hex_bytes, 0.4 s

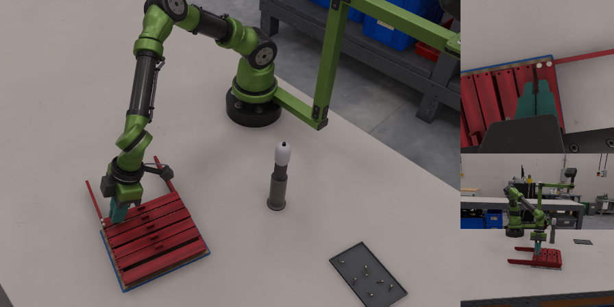R -259 838 597, -30 94 -15, -45 0 89, 6. Camera 910, 0 73 68, 100 0 0

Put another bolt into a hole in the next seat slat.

7CE7FE888800800800CA1
